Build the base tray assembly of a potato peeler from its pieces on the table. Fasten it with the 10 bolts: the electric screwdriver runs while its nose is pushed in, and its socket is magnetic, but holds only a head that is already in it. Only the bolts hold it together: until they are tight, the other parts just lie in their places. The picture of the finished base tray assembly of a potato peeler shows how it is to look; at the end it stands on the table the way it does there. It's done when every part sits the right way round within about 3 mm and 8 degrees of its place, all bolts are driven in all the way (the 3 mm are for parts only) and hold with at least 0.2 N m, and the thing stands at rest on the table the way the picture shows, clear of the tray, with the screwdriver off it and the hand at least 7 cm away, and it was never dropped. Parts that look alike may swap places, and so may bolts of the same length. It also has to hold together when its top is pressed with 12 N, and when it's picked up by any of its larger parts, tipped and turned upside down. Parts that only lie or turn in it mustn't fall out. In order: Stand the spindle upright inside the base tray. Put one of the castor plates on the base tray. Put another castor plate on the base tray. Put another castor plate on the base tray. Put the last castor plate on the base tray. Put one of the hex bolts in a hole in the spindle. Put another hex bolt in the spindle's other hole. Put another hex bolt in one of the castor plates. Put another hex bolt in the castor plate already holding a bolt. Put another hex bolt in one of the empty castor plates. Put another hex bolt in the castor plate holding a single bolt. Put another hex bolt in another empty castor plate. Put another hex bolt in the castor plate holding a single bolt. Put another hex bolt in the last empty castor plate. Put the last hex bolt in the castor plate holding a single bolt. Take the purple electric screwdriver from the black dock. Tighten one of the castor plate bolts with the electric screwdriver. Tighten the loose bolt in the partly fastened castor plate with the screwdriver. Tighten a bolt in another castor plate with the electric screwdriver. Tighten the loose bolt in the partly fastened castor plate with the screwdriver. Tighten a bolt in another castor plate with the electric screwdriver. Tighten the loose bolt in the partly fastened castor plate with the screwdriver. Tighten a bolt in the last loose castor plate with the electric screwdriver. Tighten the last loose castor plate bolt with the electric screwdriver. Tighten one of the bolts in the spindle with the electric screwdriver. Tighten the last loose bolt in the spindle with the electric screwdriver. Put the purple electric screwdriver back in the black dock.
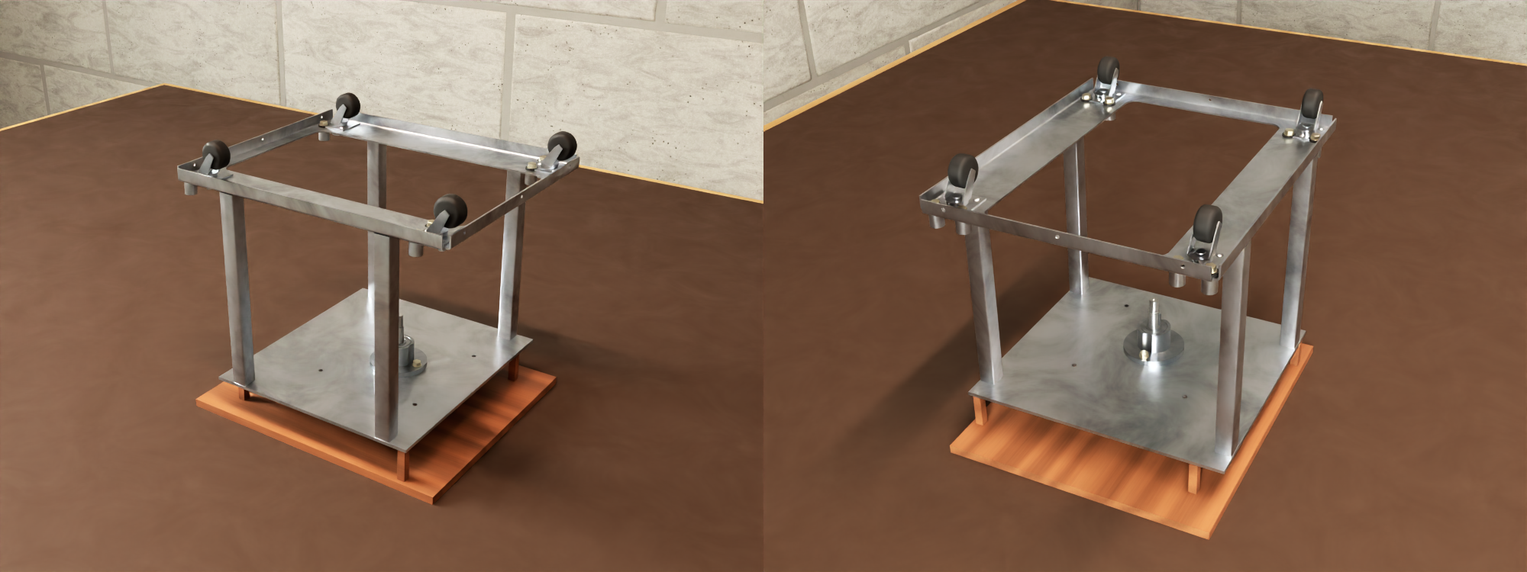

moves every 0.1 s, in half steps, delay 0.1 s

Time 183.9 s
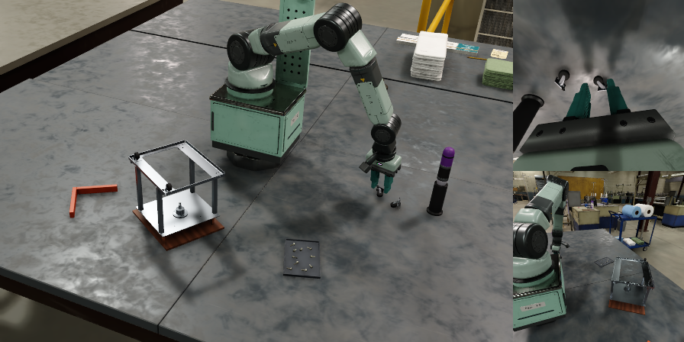C532 R607750634511598517420499560032e558623631

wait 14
R499502498
R499510498
R498518497499502498500
R498524497
R498526497500502500500
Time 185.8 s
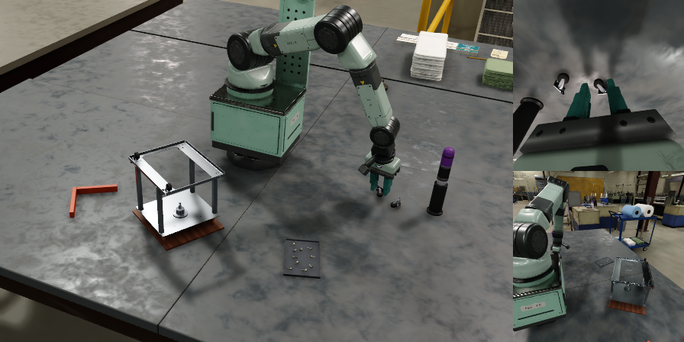C532 R606752633512598516420500560032e559624630

R497520500
R500512500
R500506500
hold
